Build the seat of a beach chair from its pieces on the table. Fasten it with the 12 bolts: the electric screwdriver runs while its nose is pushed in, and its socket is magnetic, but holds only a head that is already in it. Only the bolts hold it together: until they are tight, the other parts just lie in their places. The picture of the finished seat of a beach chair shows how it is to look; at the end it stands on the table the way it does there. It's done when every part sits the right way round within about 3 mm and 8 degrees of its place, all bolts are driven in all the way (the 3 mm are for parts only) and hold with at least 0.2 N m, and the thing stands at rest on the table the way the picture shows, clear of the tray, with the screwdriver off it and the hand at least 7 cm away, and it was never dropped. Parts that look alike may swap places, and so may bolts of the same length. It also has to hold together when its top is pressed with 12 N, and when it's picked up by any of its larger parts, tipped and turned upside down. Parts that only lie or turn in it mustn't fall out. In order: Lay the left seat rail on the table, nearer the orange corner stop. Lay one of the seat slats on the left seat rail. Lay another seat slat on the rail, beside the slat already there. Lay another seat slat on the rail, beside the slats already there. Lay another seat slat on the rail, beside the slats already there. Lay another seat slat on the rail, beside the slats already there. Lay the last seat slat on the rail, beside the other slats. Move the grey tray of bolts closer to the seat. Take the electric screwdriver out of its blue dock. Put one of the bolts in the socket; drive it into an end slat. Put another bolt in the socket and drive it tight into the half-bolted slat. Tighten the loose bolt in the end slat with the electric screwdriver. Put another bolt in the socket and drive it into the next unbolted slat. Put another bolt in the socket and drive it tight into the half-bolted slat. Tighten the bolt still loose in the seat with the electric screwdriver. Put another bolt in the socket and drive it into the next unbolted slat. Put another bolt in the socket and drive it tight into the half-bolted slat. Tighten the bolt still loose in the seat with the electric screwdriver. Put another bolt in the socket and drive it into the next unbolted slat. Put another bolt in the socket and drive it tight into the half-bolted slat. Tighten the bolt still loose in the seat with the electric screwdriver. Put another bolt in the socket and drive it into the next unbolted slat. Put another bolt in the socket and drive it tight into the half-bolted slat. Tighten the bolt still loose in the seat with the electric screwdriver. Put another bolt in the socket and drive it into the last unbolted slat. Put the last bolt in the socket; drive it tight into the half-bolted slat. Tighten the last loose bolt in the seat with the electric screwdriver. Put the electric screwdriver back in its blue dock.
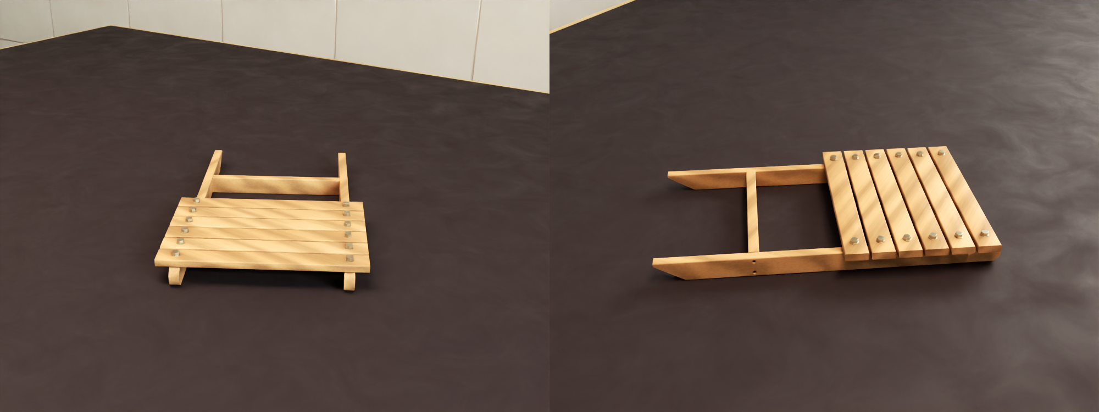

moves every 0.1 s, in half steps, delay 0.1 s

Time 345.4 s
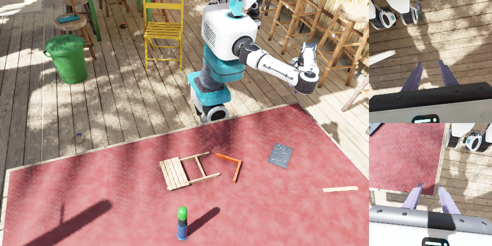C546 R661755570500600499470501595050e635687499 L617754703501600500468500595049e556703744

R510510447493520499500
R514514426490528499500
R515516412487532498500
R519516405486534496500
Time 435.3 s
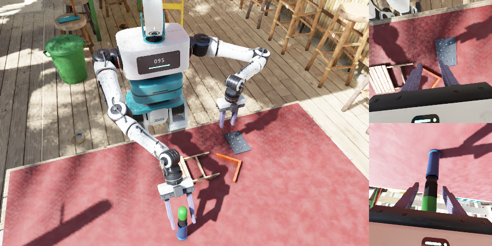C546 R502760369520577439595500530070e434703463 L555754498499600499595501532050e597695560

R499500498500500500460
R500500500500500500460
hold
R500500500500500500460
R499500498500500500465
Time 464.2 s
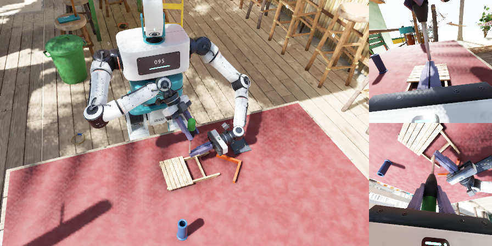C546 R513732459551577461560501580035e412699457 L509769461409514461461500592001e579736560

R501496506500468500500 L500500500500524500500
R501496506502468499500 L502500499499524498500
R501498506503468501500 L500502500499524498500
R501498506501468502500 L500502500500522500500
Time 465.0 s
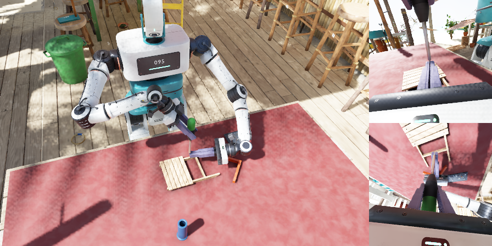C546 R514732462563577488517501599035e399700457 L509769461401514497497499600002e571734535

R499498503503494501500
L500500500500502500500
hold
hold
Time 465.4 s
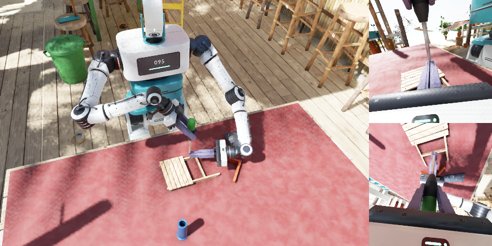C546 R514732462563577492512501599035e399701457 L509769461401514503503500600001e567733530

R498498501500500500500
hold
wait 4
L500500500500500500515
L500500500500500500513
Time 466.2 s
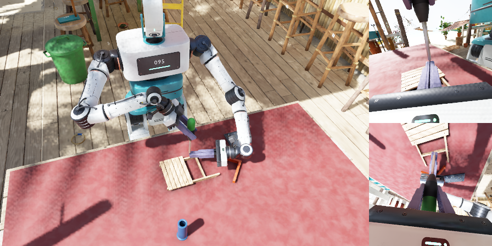C546 R514732462563577491513501599035e399701457 L509769461401514503503500600001e567733530

hold
hold
R497498499
R488498500
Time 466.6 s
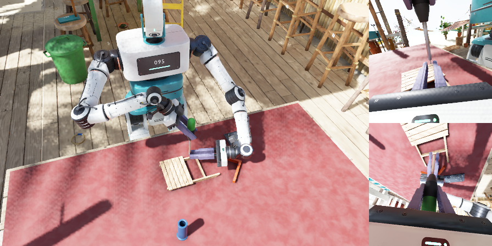C546 R513732462563577492513500599035e399701457 L509769461401514503503500600014e567733529

R484500491500504500500
R486504474500512500500
R497512454501518502500
R516524434501522502500 L502502499501500497500
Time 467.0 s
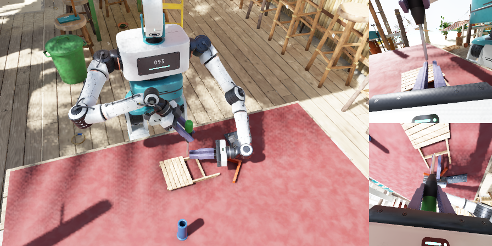C546 R511733458562577488519500598035e396701458 L509769461401514503503500600014e567733529

R527534426500520500500 L509508500502496487497
R528542427499512498500 L520516498503490473507
R524546441499506498500 L530524497507484459490
R517544456e517514502 L543532495508476448495
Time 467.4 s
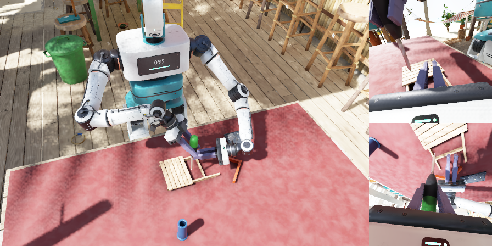C546 R517742442560578481530500595035e401704458 L512771461404528498497497600011e572731533

R511534474 L549536494506472444489e565450548
R505520488 L546538493505470447500
R501510497 L534536491502474458500
L514536492501482472500
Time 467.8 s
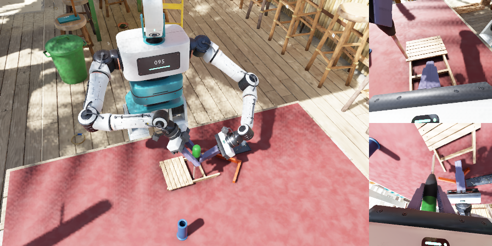C546 R519749437560577481531500595035e404707459 L521779460425564483475497597006e584722543

R500500500 L499532494501490486500
L493524495
L493514499499500498500
hold
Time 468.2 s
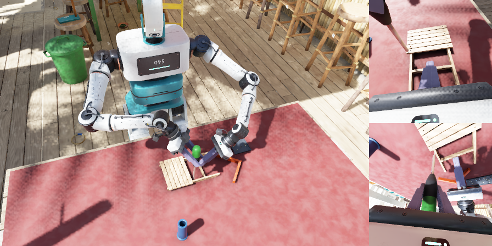C546 R519749437560577481531500595035e404707459 L521785458433571478469499595000e585721544

hold
L500500500
hold
hold
L500500500
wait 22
R498502501 L500506500
R498508501 L501510502
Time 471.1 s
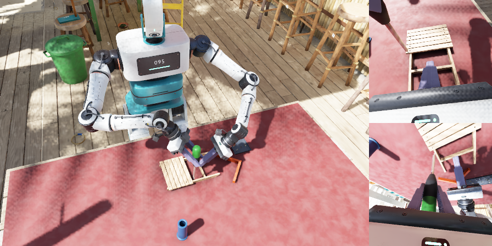C546 R519749437560577481531500595035e404707459 L521786458433571478469500595000e585721544

R500512500 L499514503
R499514498 L500514504
R500512500 L500518504
R500510500 L503522505
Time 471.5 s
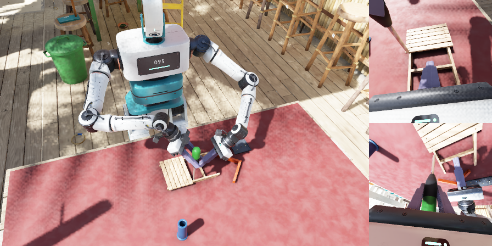C546 R519752437560577481531500595035e404709459 L521787458432570477468500595000e585722544

R502506499
R502504499
R502502499
R500502500
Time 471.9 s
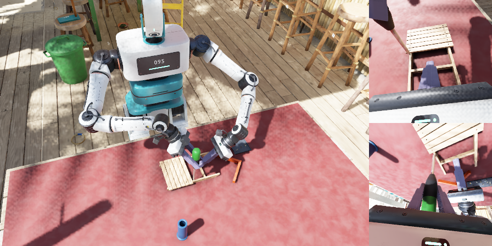C546 R519754437560577481531500595035e404710459 L521787458432569477468500595000e585722544

hold
hold
hold
hold
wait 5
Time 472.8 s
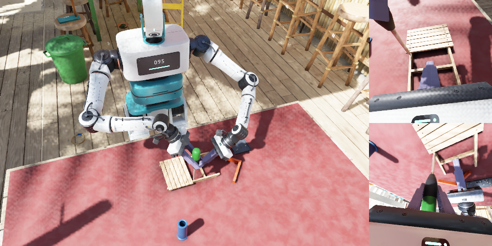C546 R519754437560577480530500595035e404710459 L521787458432569477468500595000e585722545

hold
hold
hold
R501500497
hold
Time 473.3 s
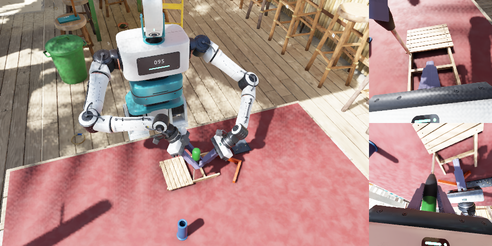C546 R519754437560577481531500595035e404710459 L521787458432569477468500595000e585722545

R503502496
hold
hold
hold
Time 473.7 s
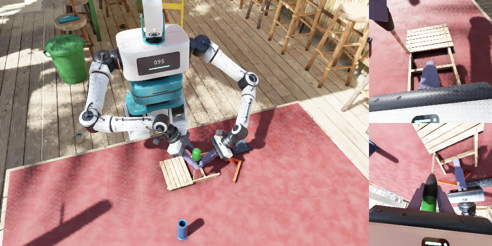C546 R519754437560577481530500595035e404710459 L521787458432569477468501595000e585722545

hold
hold
hold
hold
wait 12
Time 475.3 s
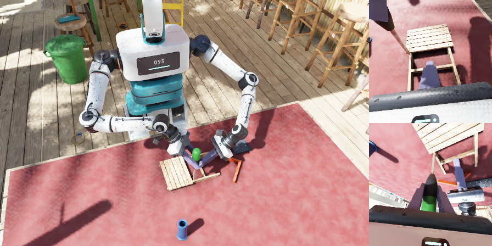C546 R519754437560577481531500595035e404710459 L521787458432569477468501595000e585722545

hold
R502500499
R502494499
R501488497
R498482496
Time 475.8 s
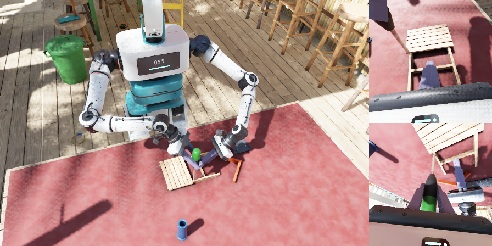C546 R519754437560578481531500595035e404710459 L521787458432569477468500595000e585722545

R494484497
R488492495
R484498493
R484500493
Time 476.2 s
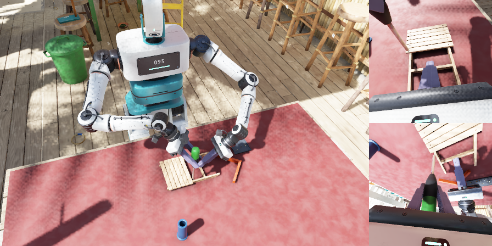C546 R518751436560577481530500595035e403708459 L521787458432569477468500595000e585722545

R488502495
R495504498
R497506499
hold
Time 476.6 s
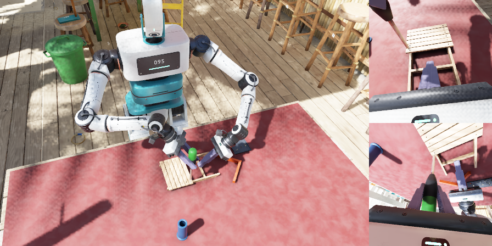C546 R515751435560577481531500595035e400709459 L521787458432569477468500595000e585722545

R502504499
hold
R500502500
R499500498
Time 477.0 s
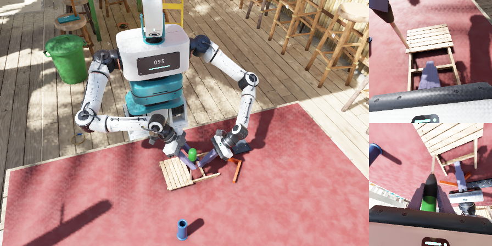C546 R515752435560577481530500595035e400709459 L521787458432569477468500595000e585722545

hold
hold
hold
hold
hold
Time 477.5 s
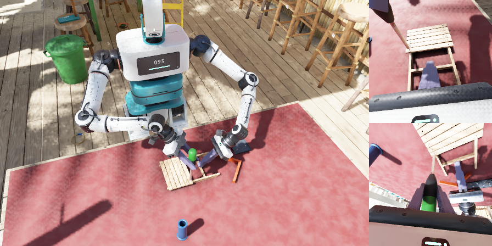C546 R515753435560577481531500595035e400709459 L521787458432569477468500595000e585722545

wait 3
R500502500
R500504500
R500506500
R501504497
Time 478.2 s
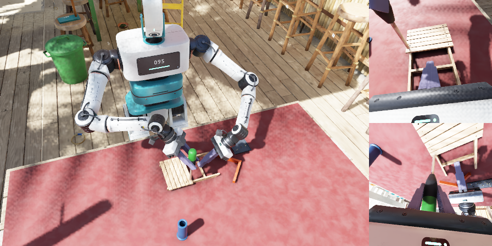C546 R515753436560577481530500595035e400710460 L521787458432569477468500595000e585722545

R501504497
hold
R500502500
R500502500
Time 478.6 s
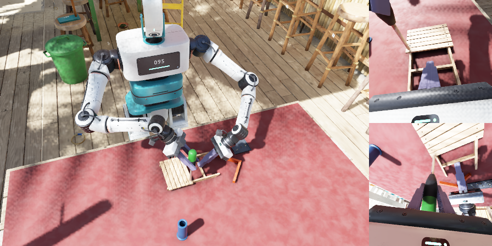C546 R515754435560577481531500595035e400710460 L521787458432569477468500595000e585722545

hold
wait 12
R501504497
R501506497
hold
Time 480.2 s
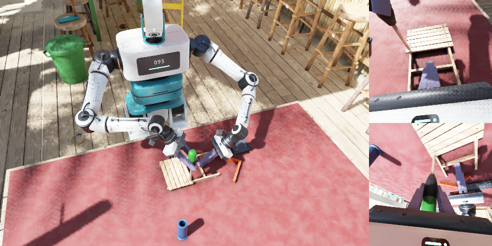C546 R515754435560577481530500595035e400710460 L521787458432569477468501595000e585722545

R499508498
R502510499
R501510497
R501510497
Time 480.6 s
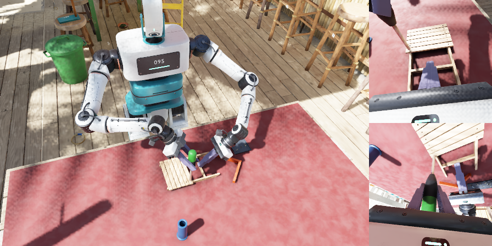C546 R515754436560577481530500595035e400710460 L521787458432569477468501595000e585722545

hold
R499510498
R500512500
hold
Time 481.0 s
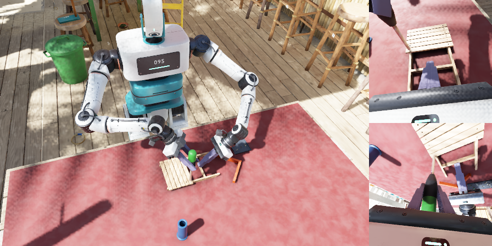C546 R515755436560577481530500595035e400710460 L521787458432569477468501595000e585722545

R501512497
hold
hold
hold
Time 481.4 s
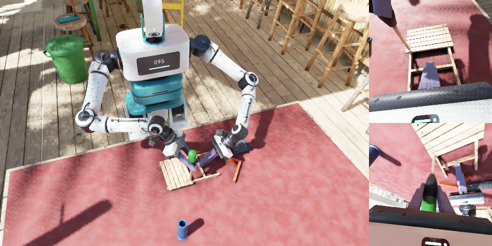C546 R515755435560577481530500595035e400711460 L521787458432569477468501595000e585722545

hold
hold
hold
hold
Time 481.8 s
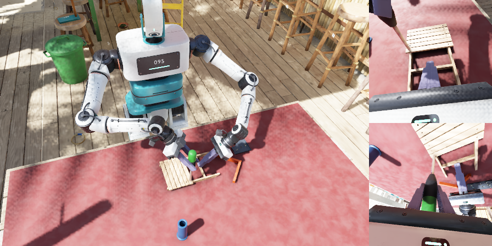C546 R515755435560577481530500595035e400711460 L521787458432569477468501595000e585722545

hold
R502510499
R502508499
R502504499
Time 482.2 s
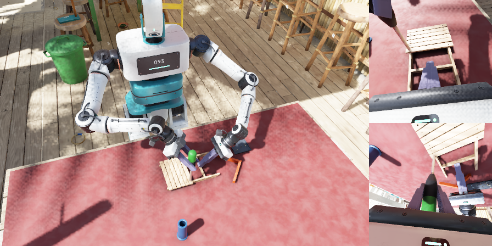C546 R515755436560577481530500595035e400711460 L521787458432569477468501595000e585722545

R501502497
R501502497
hold
R500502500
hold
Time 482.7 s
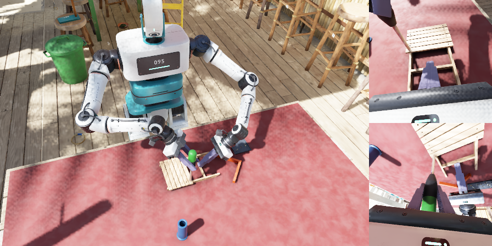C546 R515755435560577481530500595035e400710460 L521787458432569477468501595000e585722545

hold
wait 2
R501502497
hold
hold
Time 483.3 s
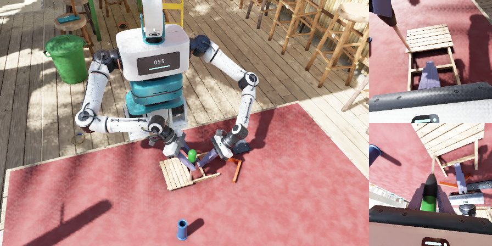C546 R515755436561577480530500595035e400711460 L521787458432569477468500595000e585722545

hold
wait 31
R502500499
R502494499
R502482499
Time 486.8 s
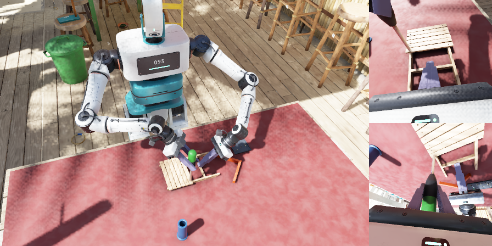C546 R515755436560577481531500595035e400710460 L521787458432569477468500595000e585722545

R501464497e501476493
R496448500501502502500
R491446505501506502500 L501520506
R482448512501514502500 L501514506
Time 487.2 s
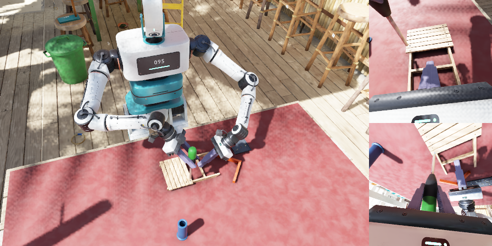C546 R514748436560578480531500595035e400706459 L521787458432569477468500595000e585722544

R470454521502524504500 L500504504
R462456526502530504500 L503488505
R455456530501534502500 L504470507504500498500
R449458532500536500500 L519464514508496493500
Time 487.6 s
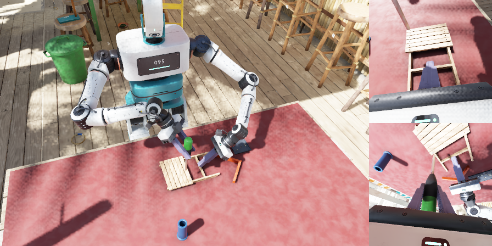C546 R508737439554579472546500589035e398701458 L522786459433571478469499595000e585721545

R449460535500538500500 L538476532514490488514
R452462533500536500500 L556492547515486482506
R455464530499534498500 L567506559520484478507
R462472523498528496500 L574512564521482477500e528458542
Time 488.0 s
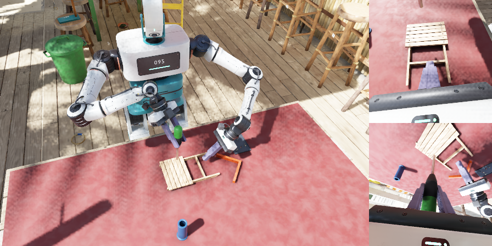C546 R497728446545579457569500573035e396697457 L529781465440578480462494592000e590715550

R475480516499518498500e504482498 L577514565521480477500
R487488509500510500500 L580514566521480477500
R496496505 L578514567520480475508
L575514566518478474500
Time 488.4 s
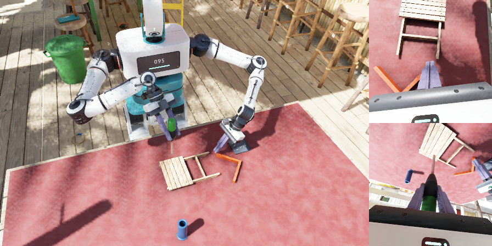C546 R491724450539577450579499561035e397693457 L546783480458590486447488584004e595706560

L575510566516478475503
L576510568516478475500
L576510568515476473500
L574508564512478473500
